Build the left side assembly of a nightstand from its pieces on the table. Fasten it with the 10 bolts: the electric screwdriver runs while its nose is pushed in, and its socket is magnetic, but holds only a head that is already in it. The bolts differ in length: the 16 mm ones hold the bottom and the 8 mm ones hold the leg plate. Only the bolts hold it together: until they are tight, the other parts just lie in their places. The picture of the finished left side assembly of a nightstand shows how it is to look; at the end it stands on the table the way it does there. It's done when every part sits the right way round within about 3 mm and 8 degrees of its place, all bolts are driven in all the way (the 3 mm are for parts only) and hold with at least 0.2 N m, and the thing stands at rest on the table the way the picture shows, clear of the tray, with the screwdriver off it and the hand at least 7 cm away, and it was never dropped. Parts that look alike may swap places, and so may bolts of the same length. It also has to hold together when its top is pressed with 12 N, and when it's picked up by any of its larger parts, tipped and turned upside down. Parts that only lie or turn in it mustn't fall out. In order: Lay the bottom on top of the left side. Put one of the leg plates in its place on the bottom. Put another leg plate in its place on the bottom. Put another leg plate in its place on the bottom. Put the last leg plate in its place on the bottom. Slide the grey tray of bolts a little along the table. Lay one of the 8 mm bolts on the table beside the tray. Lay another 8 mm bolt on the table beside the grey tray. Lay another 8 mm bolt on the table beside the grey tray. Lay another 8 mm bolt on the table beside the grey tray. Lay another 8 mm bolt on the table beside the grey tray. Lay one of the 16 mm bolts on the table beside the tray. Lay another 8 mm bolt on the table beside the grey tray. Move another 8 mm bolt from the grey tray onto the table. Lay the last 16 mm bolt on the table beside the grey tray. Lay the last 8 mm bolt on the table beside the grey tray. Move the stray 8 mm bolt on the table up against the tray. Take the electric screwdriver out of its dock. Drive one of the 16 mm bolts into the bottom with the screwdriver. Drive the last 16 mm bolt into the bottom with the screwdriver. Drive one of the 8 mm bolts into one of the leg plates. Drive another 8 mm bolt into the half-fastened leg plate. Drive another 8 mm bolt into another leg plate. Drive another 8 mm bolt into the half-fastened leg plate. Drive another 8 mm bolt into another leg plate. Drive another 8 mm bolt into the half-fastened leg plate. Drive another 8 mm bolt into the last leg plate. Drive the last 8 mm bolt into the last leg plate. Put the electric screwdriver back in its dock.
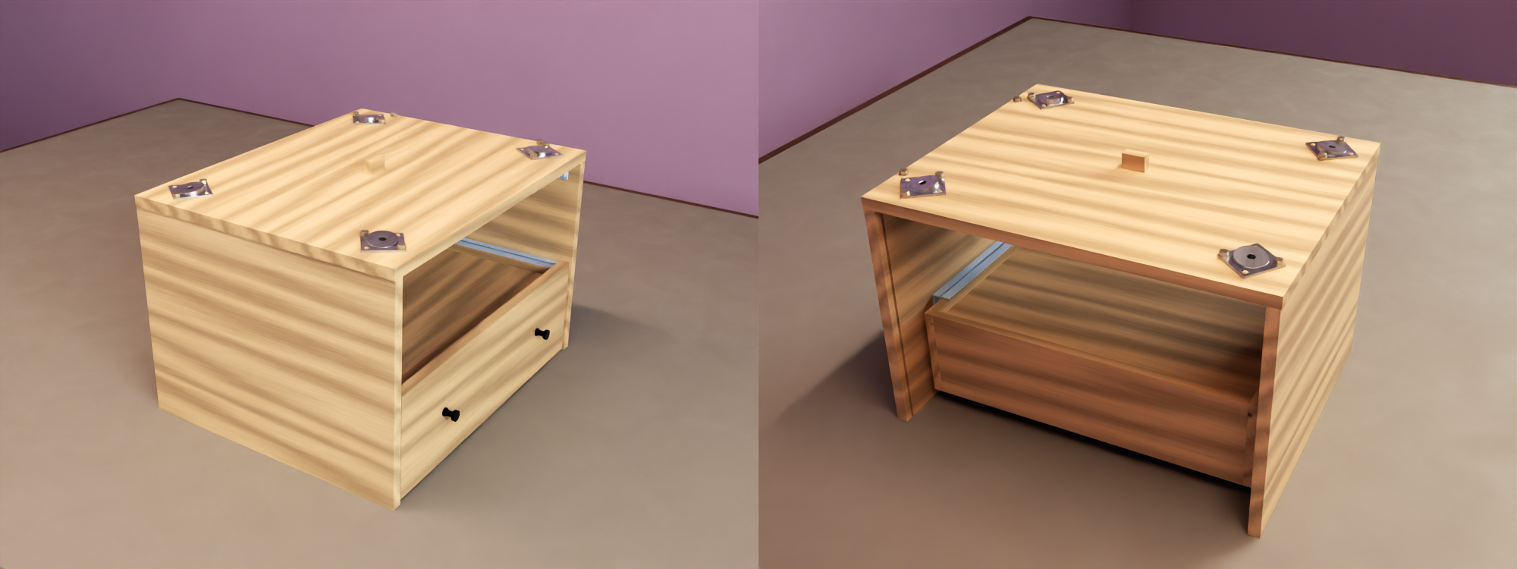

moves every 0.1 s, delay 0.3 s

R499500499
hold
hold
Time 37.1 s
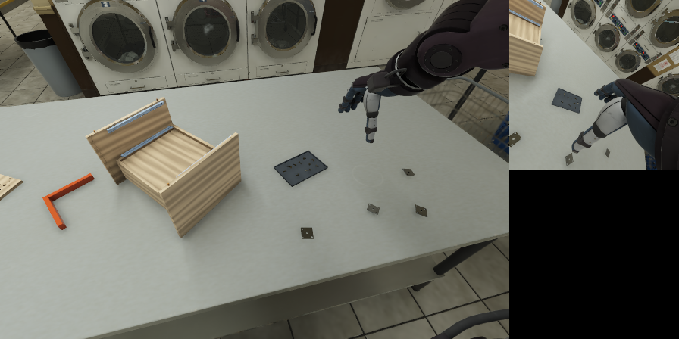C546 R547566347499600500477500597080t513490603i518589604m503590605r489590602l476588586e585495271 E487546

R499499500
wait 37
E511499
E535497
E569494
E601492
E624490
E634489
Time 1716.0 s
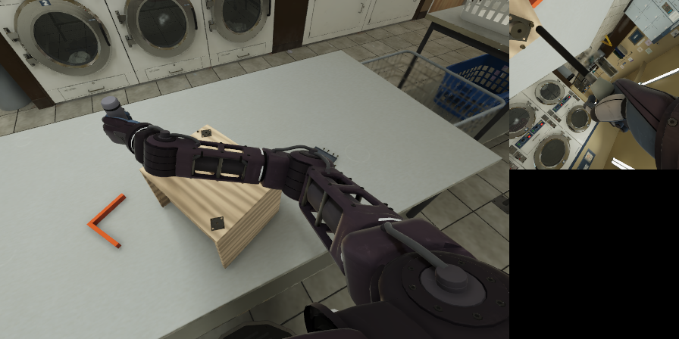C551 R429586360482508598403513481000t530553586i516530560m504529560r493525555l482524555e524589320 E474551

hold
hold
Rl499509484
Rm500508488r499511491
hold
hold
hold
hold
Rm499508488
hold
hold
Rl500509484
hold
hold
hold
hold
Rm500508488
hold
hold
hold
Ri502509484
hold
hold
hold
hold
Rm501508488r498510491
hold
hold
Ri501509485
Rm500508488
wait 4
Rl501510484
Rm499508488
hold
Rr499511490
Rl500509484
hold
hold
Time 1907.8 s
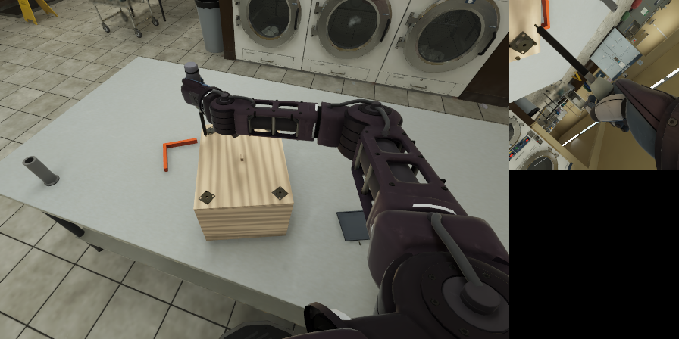C551 R466586393508509599401514506000t530553586i517530559m505529559r492525555l482524554e548568327 E474551

R509500512i501509487
R509500512
R507502510
R505504506
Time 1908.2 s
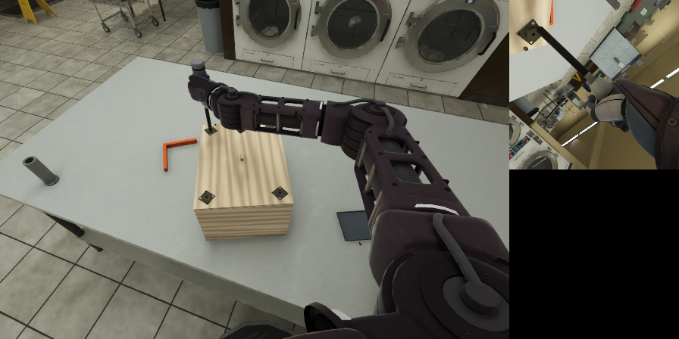C551 R469586398507509599401514506000t529553586i516530559m505529559r492525555l482524554e549568327 E474551

R502504502
hold
hold
hold
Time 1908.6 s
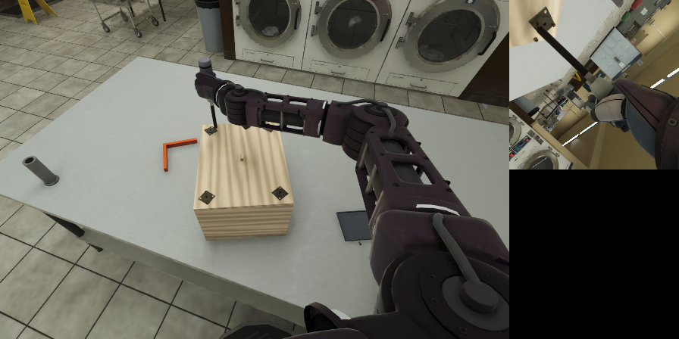C551 R472588402507509599401514506000t529553586i516530559m505529559r492525555l482524554e550568327 E474551

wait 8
R500498497
R499498497i502509487
R499498498500500501500
R499499498
Ri501509487
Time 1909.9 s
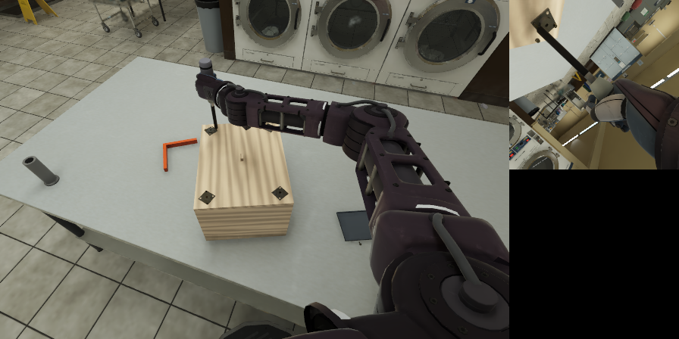C551 R472588402507509599401514506000t529553586i516530559m505529559r492525555l482524554e550569327 E474551

R500499498
R500500499
hold
R499501499
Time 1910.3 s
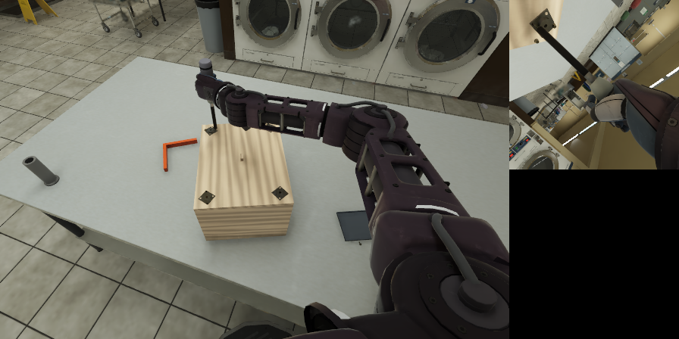C551 R472588402507508599401513506000t530553586i517530559m505529559r492525555l482524554e550569327 E474551

R499501498
R500502498
R500503498
R500499499
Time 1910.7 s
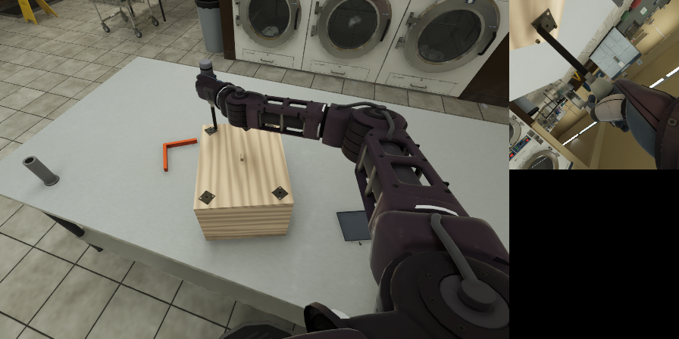C551 R472589402507508599401513506000t530553586i517530559m505529559r492525555l482524554e550569327 E474551

R499498499
hold
hold
hold
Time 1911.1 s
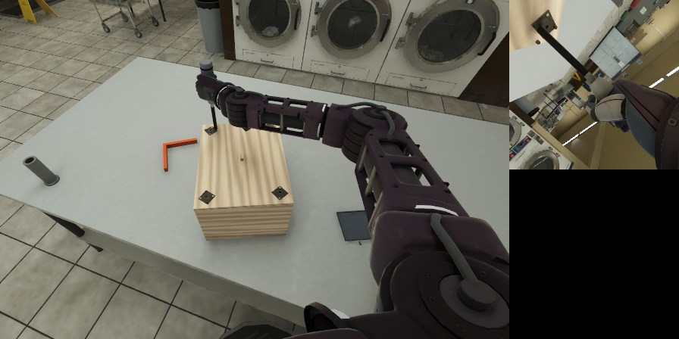C551 R472589402507509599401513506000t530553586i517530559m505529559r492525555l482524554e550570327 E474551

hold
hold
hold
Rl501509486
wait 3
R500499498r499510490
Rl500509486
R500500498
hold
R500500499
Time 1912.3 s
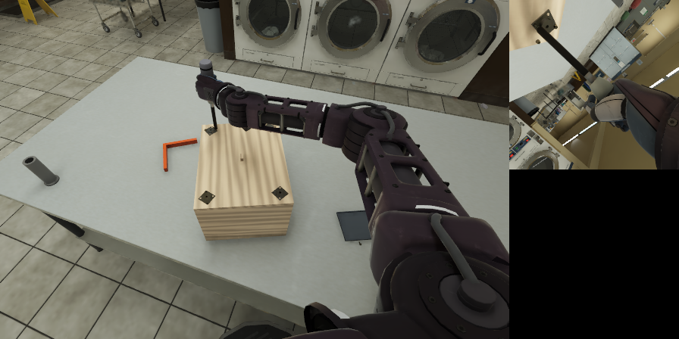C551 R472589402507509599401513506000t530553586i517530559m505529559r493525555l483525554e550569327 E474551

Ri500509487
Rl499509486
R499500499
Ri501509487
R498500498
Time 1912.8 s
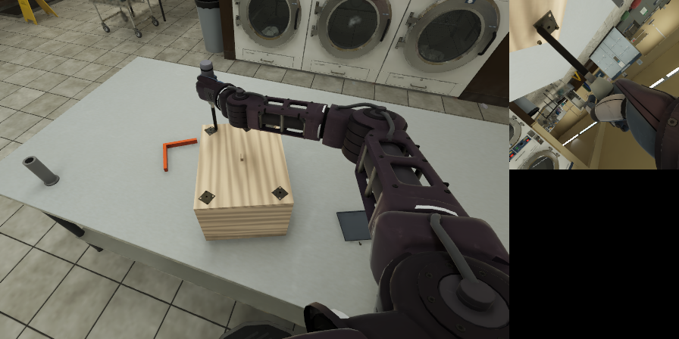C551 R472589402507509599401513506000t530553586i516530559m505529559r493525555l482525554e550570327 E474551

R498500497
R499500497
R500500497
R500500497
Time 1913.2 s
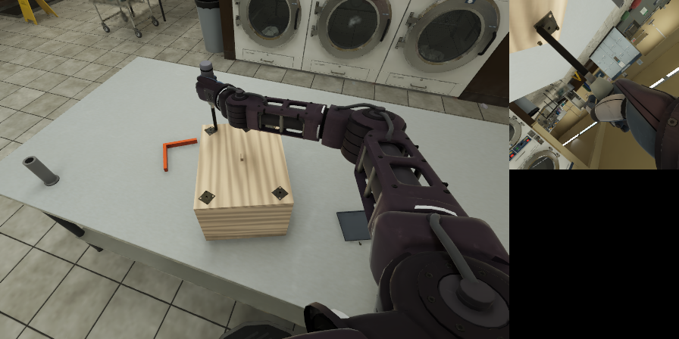C551 R472590402507509599401513506000t529553586i516530559m505529559r493525555l482524554e549570327 E474551

hold
R501500498
R500499499
R500499500
R499499499
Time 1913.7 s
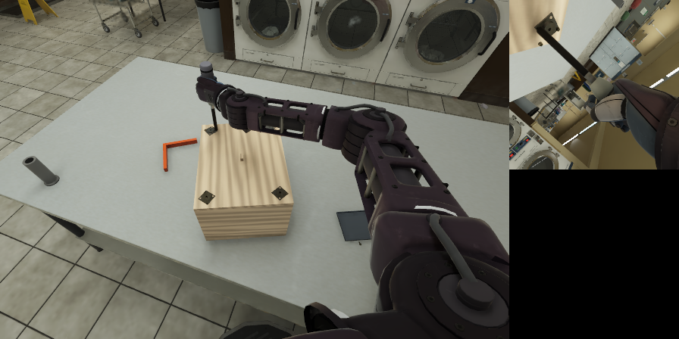C551 R472590402507508599401513506000t529553586i516530559m505529559r493525555l482524554e550570326 E474551

R499499498
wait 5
Ri502509487
hold
Re497532489
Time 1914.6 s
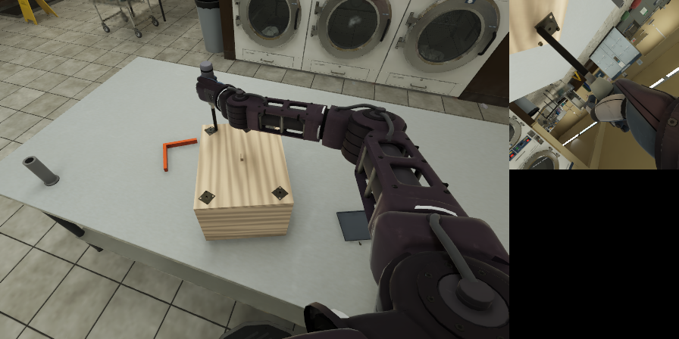C551 R472590402507509599401513506000t529553586i516530559m505529559r493525555l482524554e550570326 E474551

hold
R501501499i501509487l500509485
R499502498
hold
R499503498
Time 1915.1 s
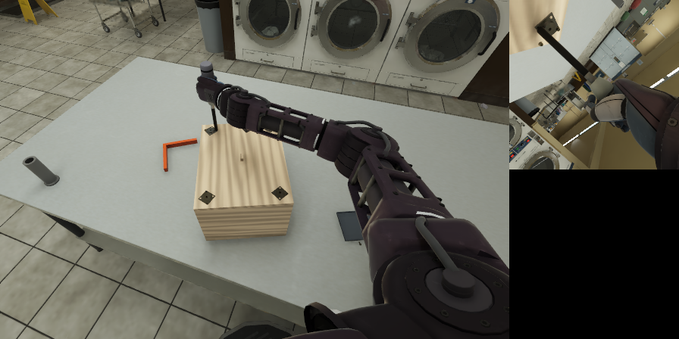C551 R472590402507509599401513506000t530553586i517530559m505529559r493525555l482524554e549578324 E474551

hold
R499503499
hold
Rm500509491
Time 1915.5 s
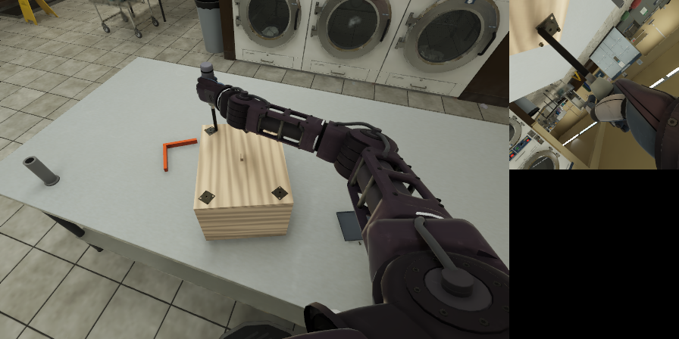C551 R472590402507509599401513506000t530553586i517530559m505529559r493525555l482524554e549579324 E474551

R499503498
hold
hold
hold
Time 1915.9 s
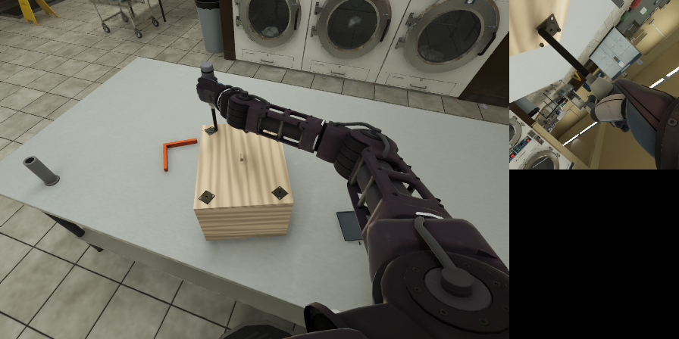C551 R472590402507509599401513506000t530553586i517530559m505529559r493525555l482524554e549579324 E474551

R498503499
hold
R499503498l501509486
R499503498
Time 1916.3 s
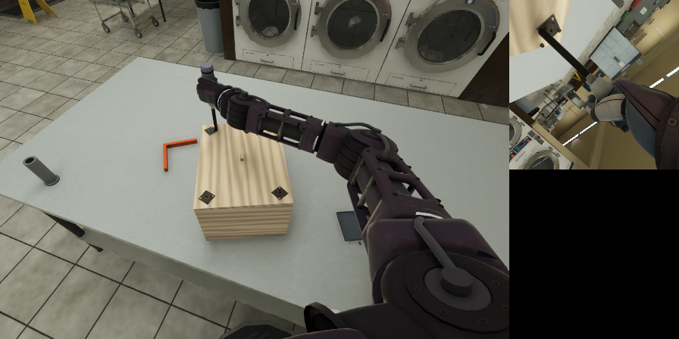C551 R472591402507509599401513506000t530553586i517530559m505529559r493525555l482524554e549579324 E474551

hold
hold
Rl500509486
R499503498
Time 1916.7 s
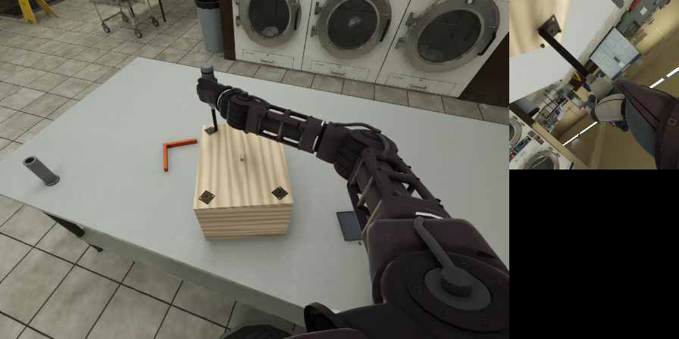C551 R472591402507509599401513506000t530553586i517530559m505529559r493525555l482525554e549579324 E474551

hold
R499503499r498510490
Ri500509487
R499503498
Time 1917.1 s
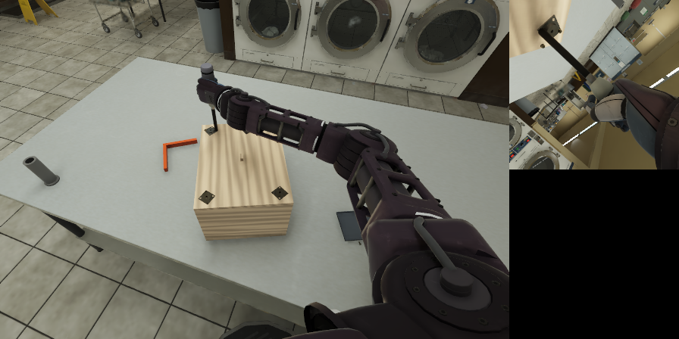C551 R472591402507509599401513506000t530553586i517530559m505529559r493525555l482525554e549579324 E474551

hold
Rr499510490
R499503499i501509487
hold
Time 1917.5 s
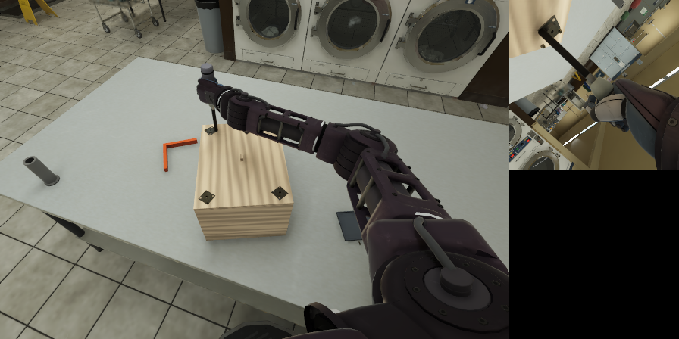C551 R472591402507509599401513506000t529553586i516530559m505529559r492525555l482525554e549579324 E474551

R499503498
hold
Rm500509490l500509486
hold
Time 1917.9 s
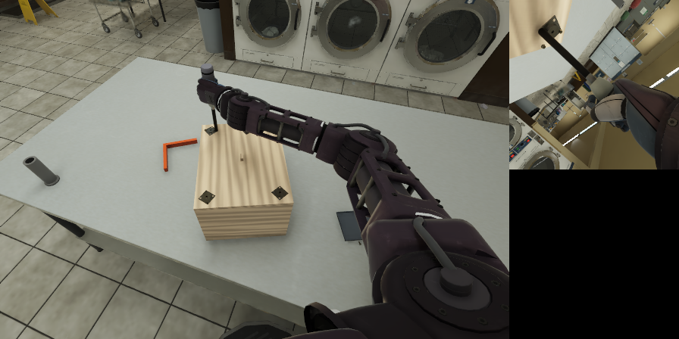C551 R472591402507509599401513506000t529553586i516530559m505529559r492525555l482525554e548579324 E474551

Re493524490
Rl499508486
R499501498
R499496498
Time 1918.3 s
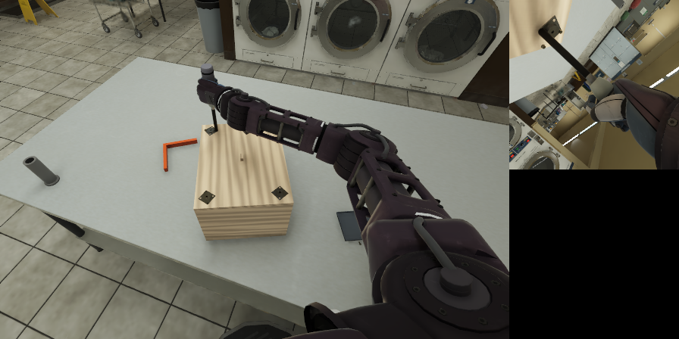C551 R472591402507509599401513506000t529553586i516530559m505529559r492526555l482525554e549580324 E474551

R500492497r500510490
R499487495i502509487
R499484494
R499490495l500509485
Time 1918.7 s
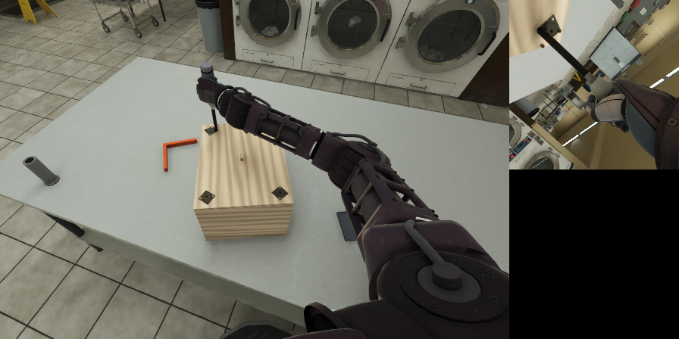C551 R472591402507509599401513505000t529554586i516530559m505529559r492526555l481525554e547584321 E474551

hold
hold
Ri501509487
Rr498510489
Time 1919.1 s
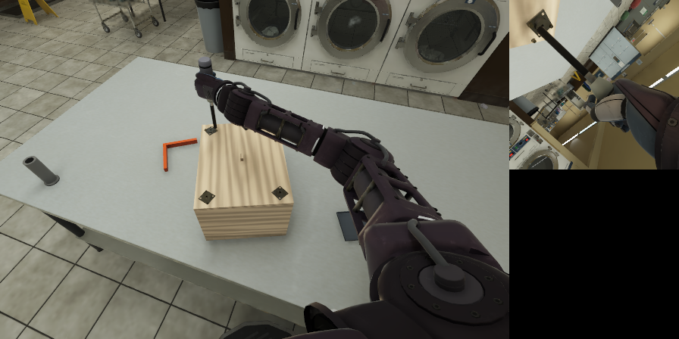C551 R472586401507508599401513506000t530553586i517530559m505529559r493526555l482524554e548583322 E474551

Rl500509485
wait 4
Rr499510490
hold
hold
hold
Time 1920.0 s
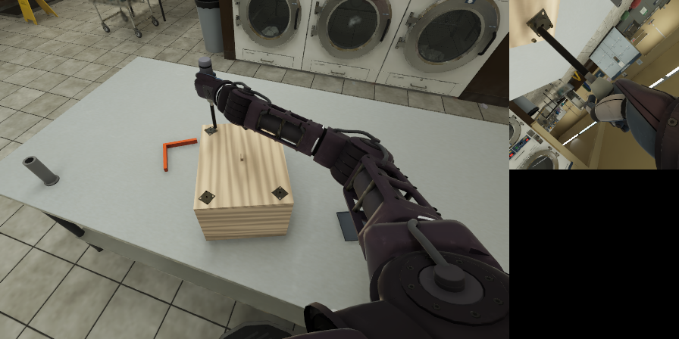C551 R472587401507508599401513506000t530553586i516530559m504529559r492525555l482525554e548583322 E474551

hold
hold
hold
Rm499509490l501509485
hold
Ri500509486
hold
hold
hold
Rl500509485
hold
Ri501509487
hold
Rm500509491
hold
hold
Rl500509486
hold
hold
hold
Ri502509487
hold
hold
Rl499509486
hold
Ri501509487
hold
hold
Rm500509491
hold
Rl500509486
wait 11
Ri500509487l501509485
hold
hold
Ri501509487
hold
hold
hold
hold
Rl500509486
hold
hold
Rr499510491
hold
hold
hold
Rr499510490
Rl499509486
hold
hold
hold
hold
Ri502509487
hold
hold
Ri501509487
hold
Rl500509485
hold
hold
hold
hold
hold
hold
hold
hold
hold
Rl501509485
hold
hold
Rr498510489
R500497498
R500489498
R500479498
R500471498
R500470498r499510490l500509486
R500478498
